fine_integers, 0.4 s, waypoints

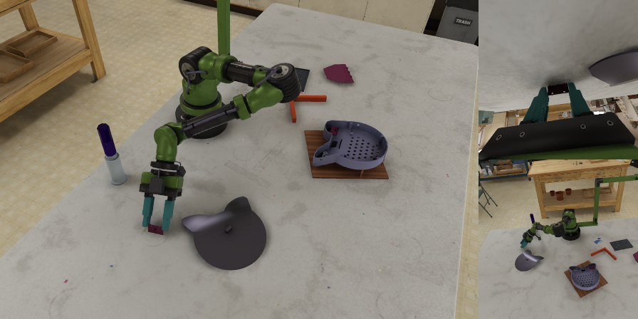R 114 -419 24, 19 -69 -70, 96 26 1, 40. Camera 542 -841 811, -31 64 -70, 90 44 1
11383,-41890,2362,14812,19362,-6140,3996

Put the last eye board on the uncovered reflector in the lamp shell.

11070,-41273,2023,14921,19524,-6068,3844
